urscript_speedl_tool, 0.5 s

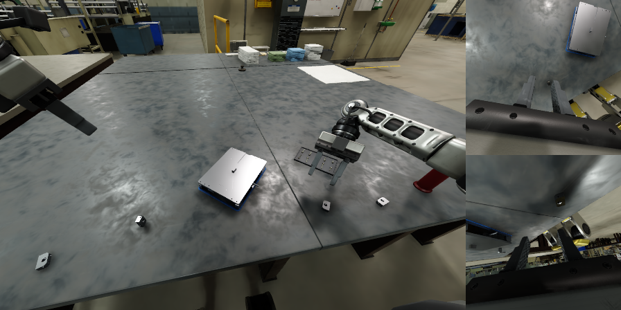R 263 367 310, -46 67 -58, 79 1 -61, 51. L -286 165 266, 18 94 29, 85 0 -53, 30. Base. Head -10 42. Camera 458, 0 67 74, 100 0 0

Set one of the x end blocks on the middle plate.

speedl(in_tool([-0.044, 0.027, 0.002, -0.77, 0.02, -0.71]), a=5) # right
rq_move(141) # right
speedl(in_tool([0.000, 0.000, 0.000, 0.00, 0.00, 0.00]), a=5) # left
rq_move(187) # left
set_base([0.000, 0.000, 0.000])
set_head([0.00, 0.00])
